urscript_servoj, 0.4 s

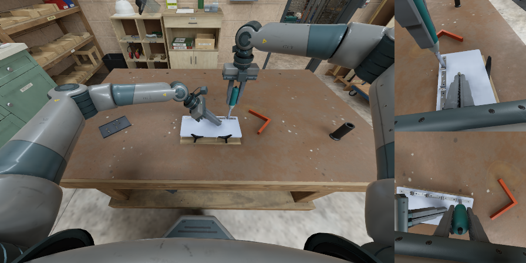R joints 104 30 -101 91 -78 86 -121, 650 -157 160, 0 0 -100, 1 -100 0, 32. L joints 82 25 -94 97 -80 41 -27, 603 -97 61, 1 -71 -70, -100 -1 0, 3. Torso joints 594. Base. Camera 132 1 555, 64 1 -77, 2 -100 0
servoj([1.8178, 0.5310, -1.7648, 1.5883, -1.3622, 1.4983, -2.1204]) # right
rq_move(191) # right
servoj([1.4240, 0.4430, -1.6407, 1.6900, -1.3936, 0.7159, -0.4704]) # left
rq_move(250) # left
set_torso([0.594])
set_base([0.000, 0.000, 0.0000])

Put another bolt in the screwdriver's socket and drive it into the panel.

servoj([1.8280, 0.5297, -1.7600, 1.5830, -1.3532, 1.5141, -2.1237]) # right
rq_move(254) # right
servoj([1.4237, 0.4412, -1.6438, 1.6889, -1.3960, 0.7173, -0.4678]) # left
rq_move(255) # left
set_base([0.000, 0.000, -0.0005])
